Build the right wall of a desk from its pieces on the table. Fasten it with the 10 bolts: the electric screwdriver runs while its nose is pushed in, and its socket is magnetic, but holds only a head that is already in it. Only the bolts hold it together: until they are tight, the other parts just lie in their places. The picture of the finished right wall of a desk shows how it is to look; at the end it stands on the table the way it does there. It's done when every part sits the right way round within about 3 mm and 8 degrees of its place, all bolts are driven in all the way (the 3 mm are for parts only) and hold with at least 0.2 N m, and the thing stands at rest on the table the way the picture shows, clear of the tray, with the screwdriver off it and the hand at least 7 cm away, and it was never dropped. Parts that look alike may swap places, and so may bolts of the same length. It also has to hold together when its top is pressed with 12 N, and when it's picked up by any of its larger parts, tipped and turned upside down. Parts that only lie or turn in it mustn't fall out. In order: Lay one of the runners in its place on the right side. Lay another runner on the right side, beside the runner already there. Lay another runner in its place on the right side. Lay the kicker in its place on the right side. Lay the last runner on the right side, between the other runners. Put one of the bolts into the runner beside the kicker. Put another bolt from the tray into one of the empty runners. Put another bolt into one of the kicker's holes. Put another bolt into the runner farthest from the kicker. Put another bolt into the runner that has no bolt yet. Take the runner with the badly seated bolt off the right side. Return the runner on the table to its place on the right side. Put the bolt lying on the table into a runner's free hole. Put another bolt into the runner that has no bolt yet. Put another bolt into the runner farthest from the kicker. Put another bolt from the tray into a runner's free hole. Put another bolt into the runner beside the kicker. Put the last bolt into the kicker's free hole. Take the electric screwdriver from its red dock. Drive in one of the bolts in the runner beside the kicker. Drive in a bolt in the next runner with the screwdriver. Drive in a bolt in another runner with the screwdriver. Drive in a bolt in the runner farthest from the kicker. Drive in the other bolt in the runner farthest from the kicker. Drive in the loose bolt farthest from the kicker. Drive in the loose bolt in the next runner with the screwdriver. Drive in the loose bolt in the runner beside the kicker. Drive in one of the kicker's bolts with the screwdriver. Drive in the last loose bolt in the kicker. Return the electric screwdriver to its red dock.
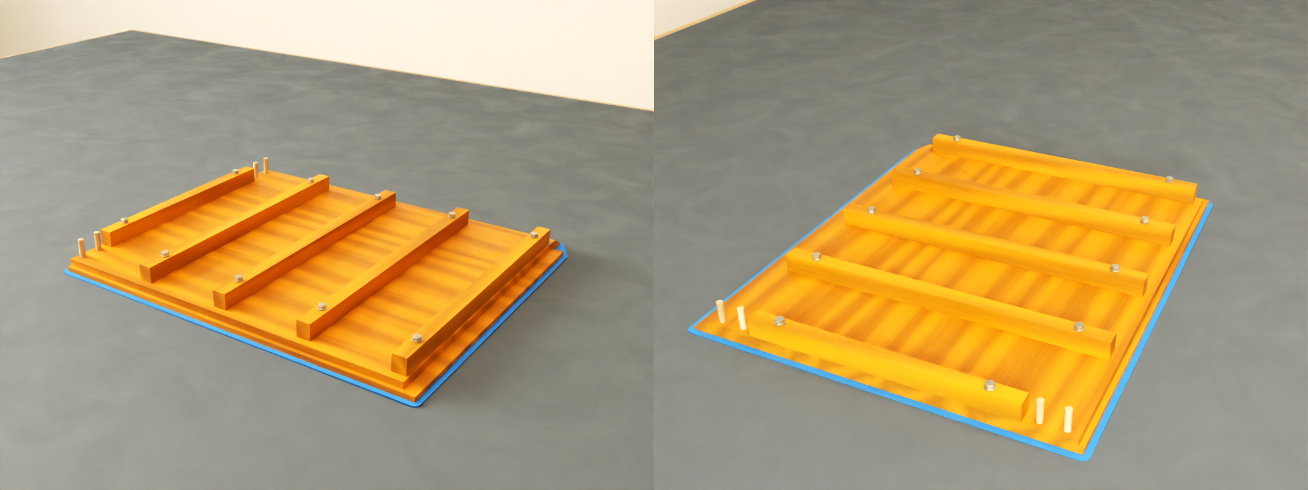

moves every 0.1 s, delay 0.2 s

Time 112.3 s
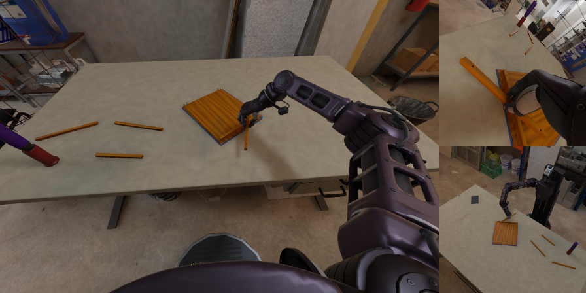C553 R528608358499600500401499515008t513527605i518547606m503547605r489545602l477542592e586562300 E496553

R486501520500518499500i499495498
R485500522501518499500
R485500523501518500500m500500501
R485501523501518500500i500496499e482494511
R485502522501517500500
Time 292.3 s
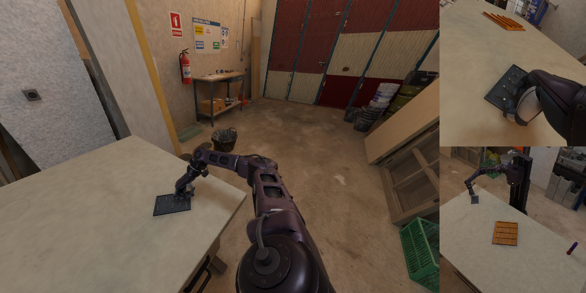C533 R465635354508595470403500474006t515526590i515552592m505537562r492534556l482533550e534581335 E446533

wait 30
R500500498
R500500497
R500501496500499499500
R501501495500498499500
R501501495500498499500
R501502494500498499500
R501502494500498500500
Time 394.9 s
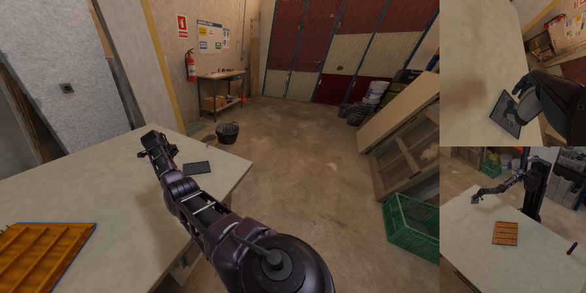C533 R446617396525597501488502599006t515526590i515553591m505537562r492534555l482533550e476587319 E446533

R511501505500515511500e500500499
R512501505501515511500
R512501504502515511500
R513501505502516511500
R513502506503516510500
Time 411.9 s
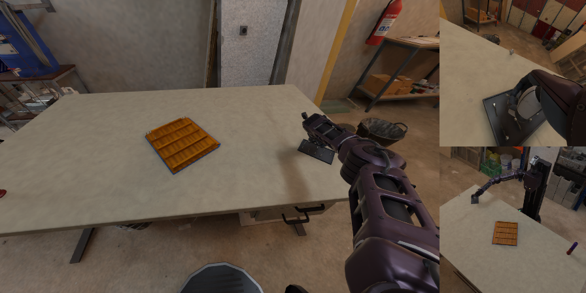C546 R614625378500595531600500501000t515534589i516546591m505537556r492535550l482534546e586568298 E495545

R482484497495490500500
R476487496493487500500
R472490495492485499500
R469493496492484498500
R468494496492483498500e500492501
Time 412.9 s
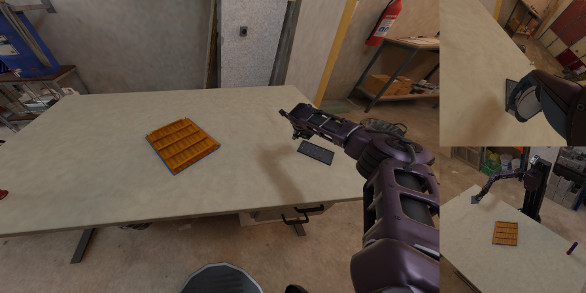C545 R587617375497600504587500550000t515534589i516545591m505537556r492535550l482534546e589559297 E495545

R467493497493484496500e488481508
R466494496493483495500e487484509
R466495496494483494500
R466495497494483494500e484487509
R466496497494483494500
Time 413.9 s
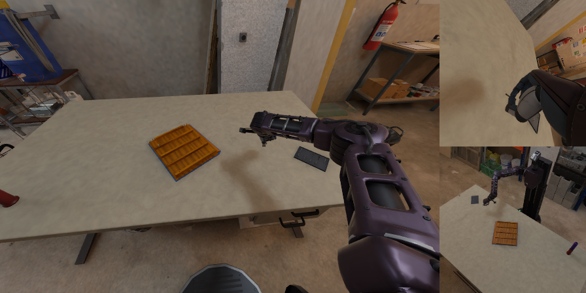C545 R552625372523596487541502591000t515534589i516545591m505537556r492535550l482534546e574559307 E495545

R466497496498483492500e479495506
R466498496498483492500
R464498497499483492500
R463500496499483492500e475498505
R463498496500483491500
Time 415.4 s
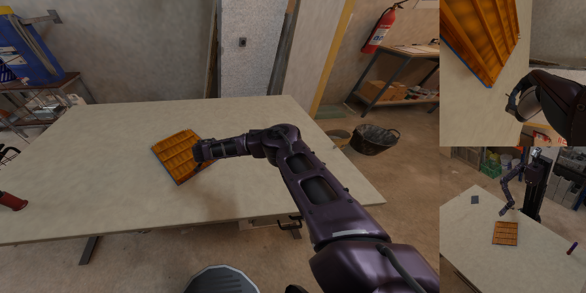C546 R497633369561572532450504587000t515534589i516545590m505537556r492535550l482534546e538567313 E495545

R464502495505483493500e477502499
R465503495506483494500e481508501
R466503494506483494500e487513501
R467503493506483494500e490517501
R467503492507483495500e491520501
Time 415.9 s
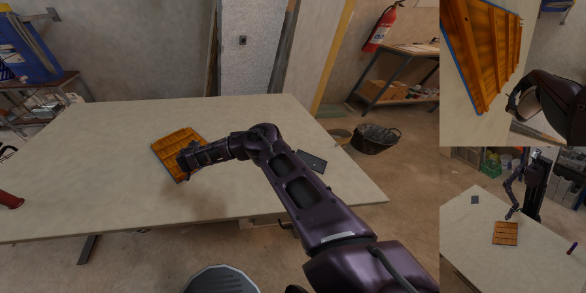C546 R478628367555560558426504567000t515534589i516545590m505537556r492535550l482534546e528564312 E495545

R465504493507483495500e492524500
R464505494507483496500e492526500
R465506494508483496500e492526499
R466504493508483497500e493525498
R469503493507485497500e494523497
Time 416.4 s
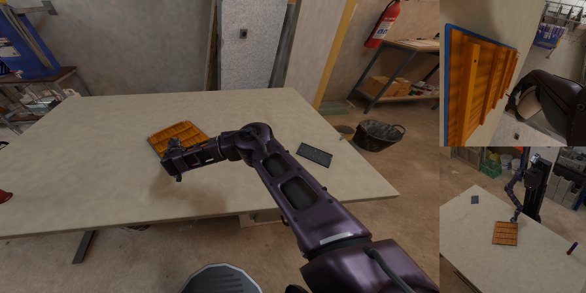C546 R459618365538547580409505541000t515535589i516545590m505537556r492535550l482534546e523564311 E495545

R475504495506487498500e495521496
R481505496505490499500e497518495
R489505497504494500500
R495504498502497500500e501511498
hold
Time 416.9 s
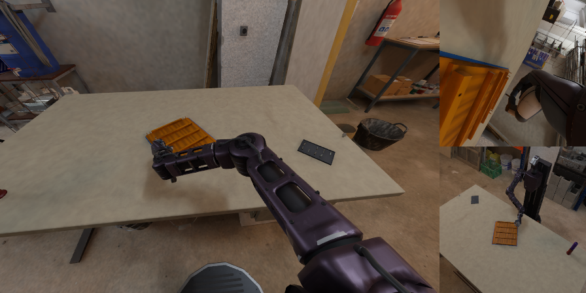C545 R446617363522537590402505521000t515535589i516545590m505537556r492535550l482534546e520572309 E495545

hold
hold
R500500499
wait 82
R500501498501500498500
R500504498503500496500
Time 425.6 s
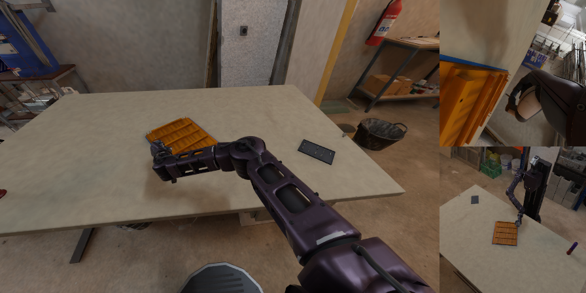C545 R446617363521537591402505520000t515535589i516545590m505537556r492535550l482534546e521573309 E495545

R500506498503499495500i500499500
R500505498502499496500
R500503498501500498500
R500501499
hold
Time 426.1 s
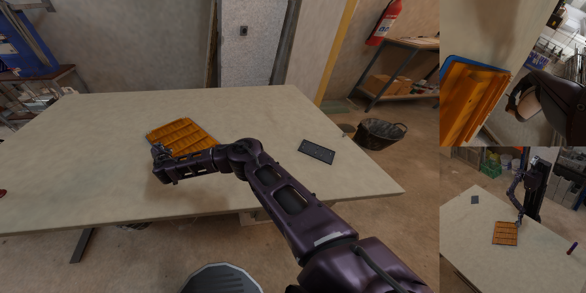C545 R446620363522532592403510520000t515535589i516545591m505537556r492535550l482534546e519574308 E495545

R500499499
hold
Re505513498
Ri500498500
hold
hold
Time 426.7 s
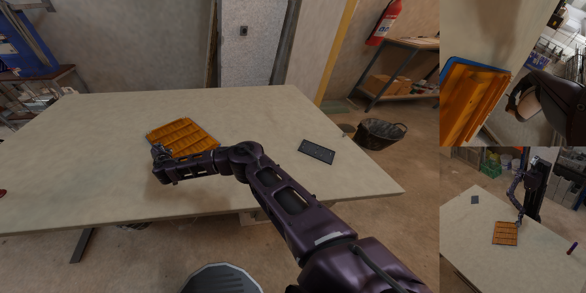C546 R446620363523532592403511520000t515534590i516545591m505537556r492535550l482534546e520577308 E495545

Rt500503498
hold
hold
Rt500503499
hold
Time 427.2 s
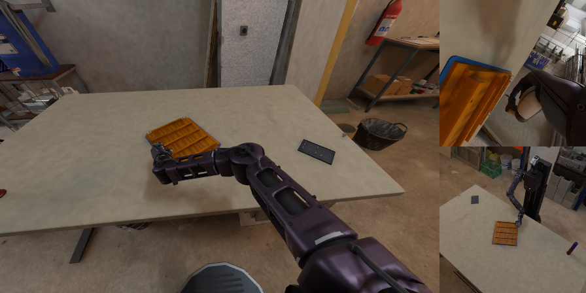C545 R446620363523532592403511520000t515534590i516545591m505537556r492535550l482534546e521577308 E495545

hold
hold
hold
hold
hold
hold
hold
hold
hold
hold
hold
hold
hold
hold
hold
hold
hold
Ri500498499
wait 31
Rt501502499
hold
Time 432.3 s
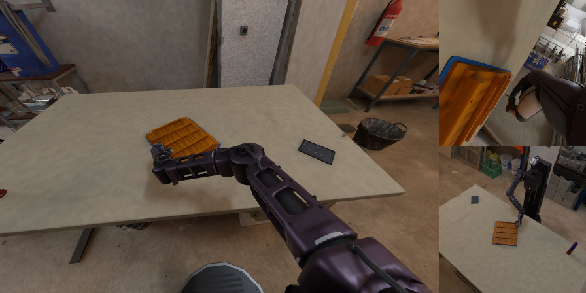C545 R446620363523532592403511520000t515535590i516545591m505537556r492535550l482534546e521577308 E495545

hold
Rt501503499
hold
hold
Rt500503498
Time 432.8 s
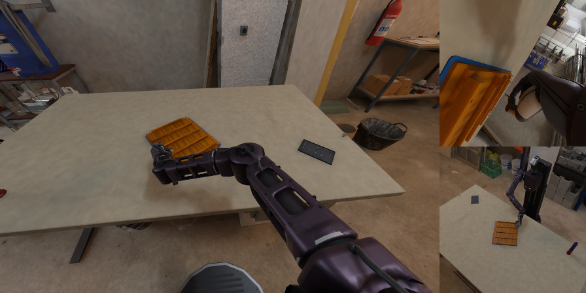C545 R446620363523532592403511520000t515535590i516545591m505537556r492535550l482534546e521577308 E495545

hold
hold
hold
hold
hold
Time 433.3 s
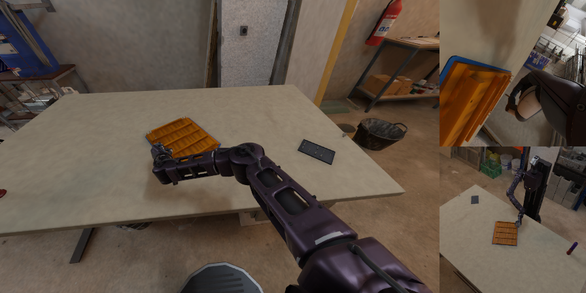C545 R446620363523532592403511520000t515535590i516545592m505537556r492535550l482534546e521577308 E495545

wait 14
R500503499500500501500
R500508499500500503500
R500509499500500504500
R500508499500500504500
R500506499
R500504499500500501500
R499501499500500501500
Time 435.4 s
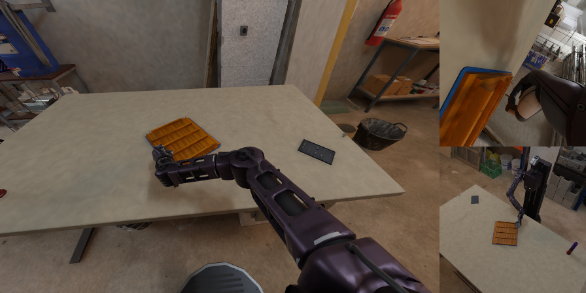C545 R446624363521534592402505520000t515535590i516545592m505537556r492535550l482534546e521581307 E495545

hold
hold
hold
Re506519493
hold
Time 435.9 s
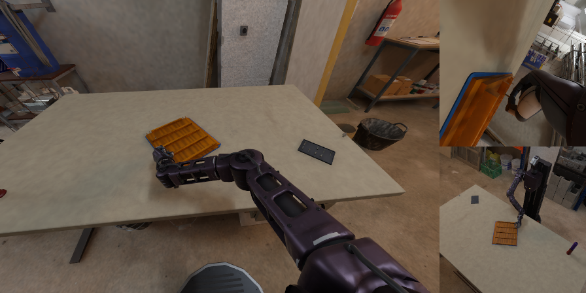C545 R446624363521534592402504520000t515535590i516545592m505537556r492535550l482534546e521581307 E495545

hold
R500500499501500500500
hold
hold
hold
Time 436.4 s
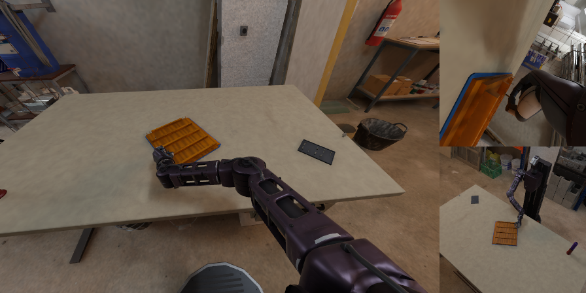C545 R446625363521533592402504520000t515535590i516545592m505537556r492535550l482534546e522587305 E495545

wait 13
Ri501497498
hold
hold
hold
hold
hold
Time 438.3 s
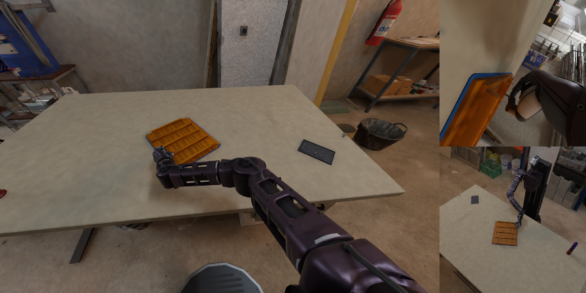C545 R446625363521533592402504520000t515535590i516545591m505537556r492535550l482534546e522587305 E495545

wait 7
R500499500500500498500
R500499500500500496500
R500499499500500496500
hold
hold
hold
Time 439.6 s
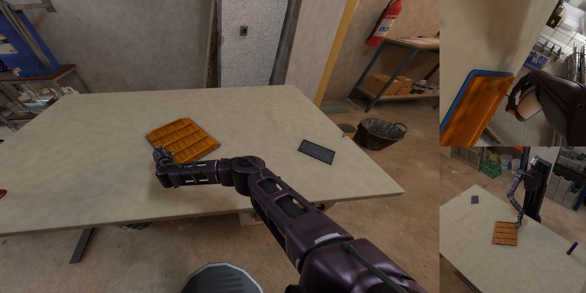C545 R446624363522532592402509520000t515535590i516545591m505537556r492535550l482534546e522586305 E495545

Re502506498
hold
hold
hold
hold
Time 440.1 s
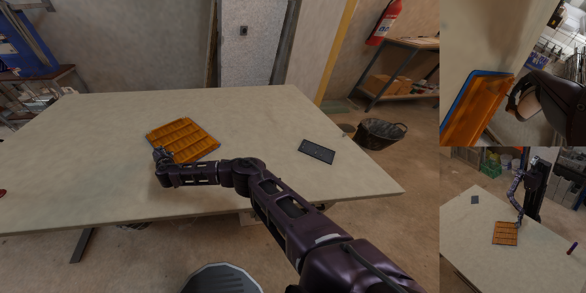C545 R446624363522533592402509520000t515535590i516545591m505537556r492535550l482534546e522587305 E495545

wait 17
Rt501503499
hold
hold
hold
hold
hold
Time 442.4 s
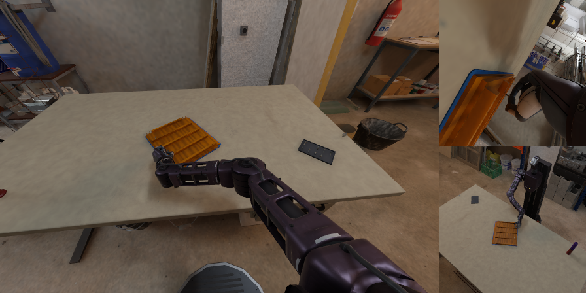C545 R446624363522533592402509520000t516535590i516545591m505537556r492535550l482534546e522587305 E495545

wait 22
Rt501503498
hold
Ri500498499
Rt500503498
hold
hold
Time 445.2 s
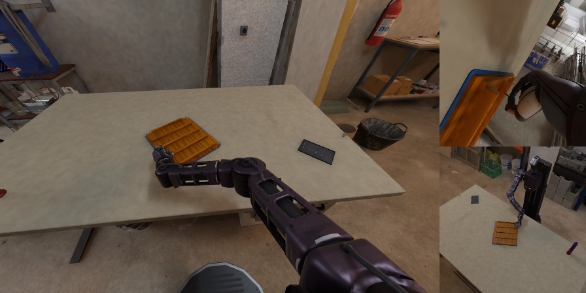C545 R446624363522533592402509520000t516535590i516545591m505537556r492535550l482534546e522587305 E495545

hold
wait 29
Rt499502499
R500500500
R500501500
hold
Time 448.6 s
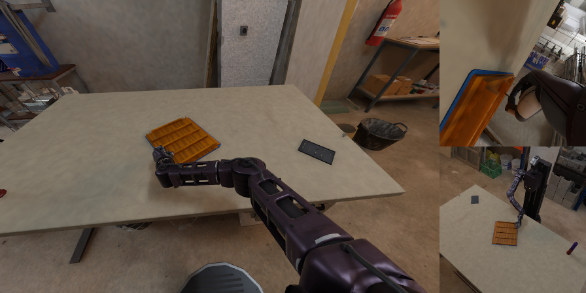C545 R446624363522533592402509520000t515535590i516545591m505537556r492535550l482534546e522587305 E495545

hold
R499500499
R499501499t500501499i500499499
R500501499t500499500i500501500
Rt500497500i500503500
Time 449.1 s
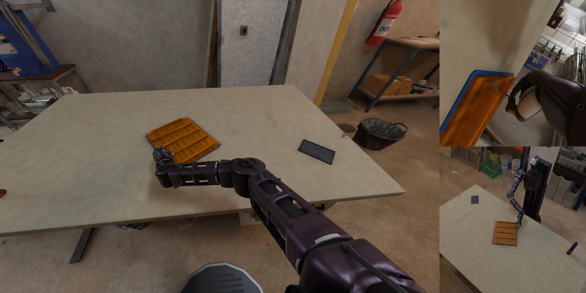C545 R446625363522533592402509520000t515535590i516545591m505537556r492535550l482534546e522587304 E495545

Rt500495500i500505500
Rt500493500i499506500m500500502r500499502l500499501
Rm500499504r500499503l500499503
Rm500500505r500499504
Rm500500504l500500503
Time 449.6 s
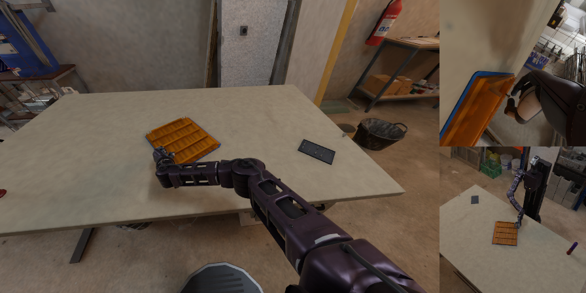C545 R446625363522533592402509520003t515528590i515551591m505537558r492535552l482533547e522587304 E495545

Rm500500502r500500502
Rm500500502
hold
hold
hold
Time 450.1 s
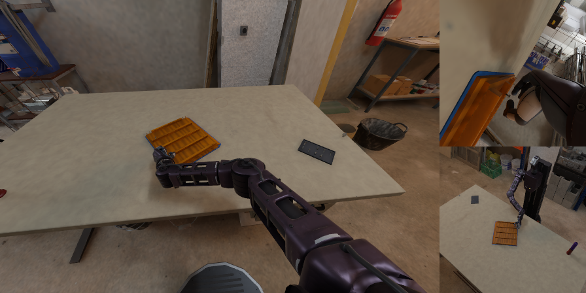C545 R446625363522533592402509520005t515527590i515552591m505537562r492534555l482533550e522587304 E495545

Re503535481
hold
hold
hold
hold
hold
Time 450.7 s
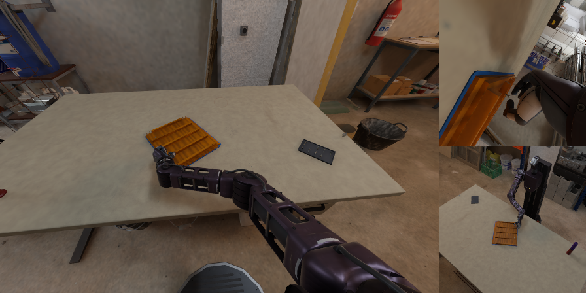C545 R446625363522533592402509520005t515527590i515552591m505537562r492534555l482533550e522596300 E495545

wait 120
R500498499
R500495499
R502490500500501500500
R505486501499503500500e504487509
R511485502497506501500
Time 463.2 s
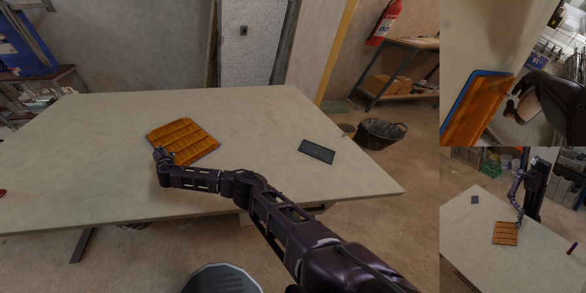C545 R446624363522533592403509521005t515527590i515552591m505537562r492534555l482533550e523595300 E495545

R516487504495509502500
R521491506494512502500e506490507
R526494508493515502500
R528496509492516503500e506490506
R529496509492517504500
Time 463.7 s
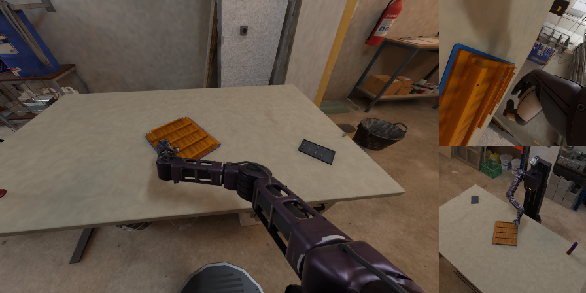C545 R457617365537542583408508538005t515527590i515552591m505537562r492534555l482533550e527590304 E495545

R530496508493517504500t500499500
R531497507493517505500
R531496507493517505500e510495505
R529496507493516506500e512474513
R530495507494516506500e513454519
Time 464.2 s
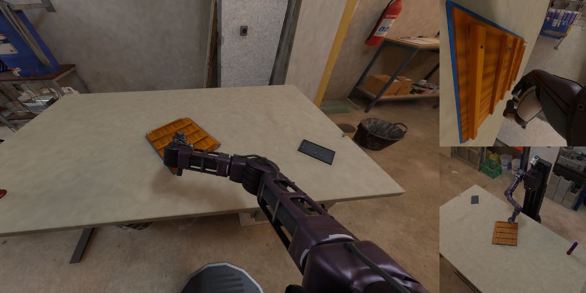C545 R472617369554555563421508561006t515526590i515552591m505537562r492534555l482533550e531587306 E495545

R533495507494518506500e513451516
R533496506494518507500e512464510
R531495507494517507500e511474506
R530497507495517507500i500501500e511482503
R530497507495517508500e513487502
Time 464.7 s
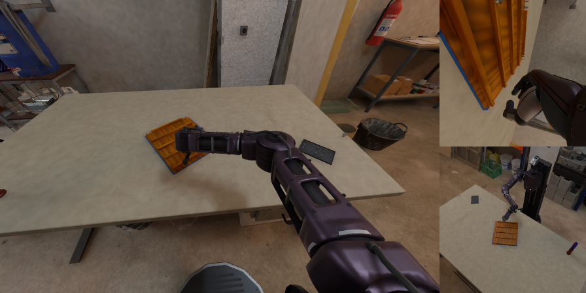C546 R490615372563568538443507582006t515526590i515552591m505537562r492534555l482533550e538567313 E495545

R531498507496517508500e515489501
R531498505497516508500e516490501
R534499503498516508500e518489500
R537500502498517508500e521487499
R540502501499517508500e522485499
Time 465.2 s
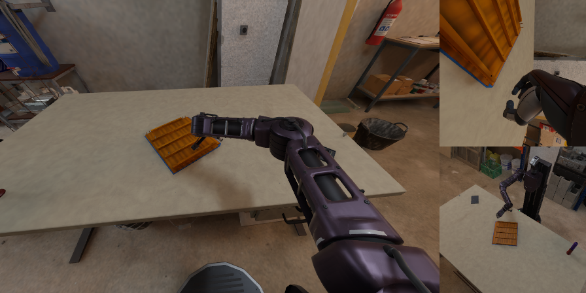C546 R509615375558580511472507596007t515526590i515553591m505537562r492534555l482533550e547561314 E495546

R540502500499516508500e524486497
R539500500500516508500e523485496
R540502500500517508500e520486496
R540504501500517508500e520488495
R541505501501517508500
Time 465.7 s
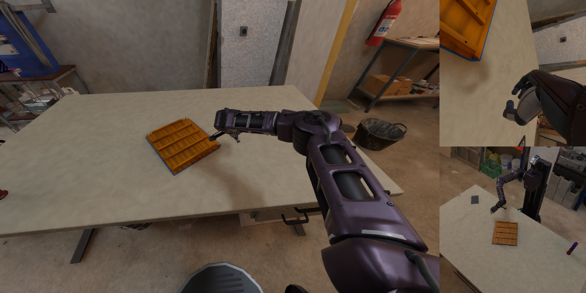C546 R528619375547588495499506600007t515526590i515553591m505537562r492534555l482533550e559556312 E495545

R542504500502517508500
R542502500503516508500e525501491
R542501501503516507500
R542500502504517507500
R542502501504517507500
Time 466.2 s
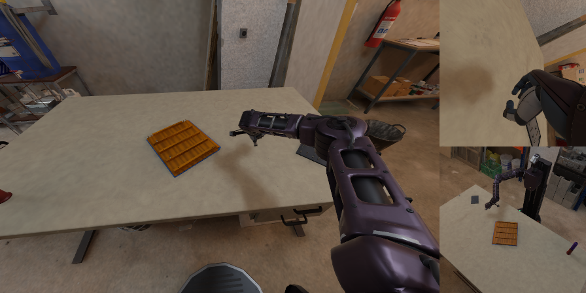C546 R550626375530594486530505595007t515526590i515553591m505537562r492534555l482533550e571559308 E495545

R543502501504516507500
R541503500505516507500
R537501500505516506500
R534500500506517506500
R532500498506517506500
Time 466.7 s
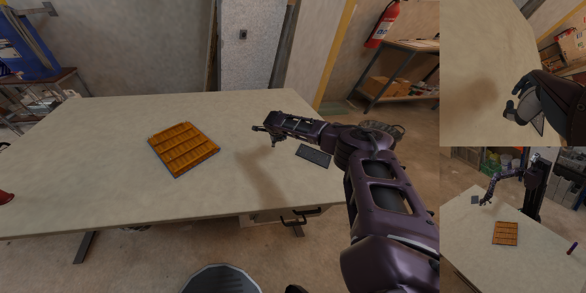C546 R573628376512598487557504582007t515526590i515553591m505537562r492534555l482533550e581562302 E495545

R530500497506516505500
R528500496507516504500
R527500495507516504500
R526499495507516504500
R525499495507517504500e512500494
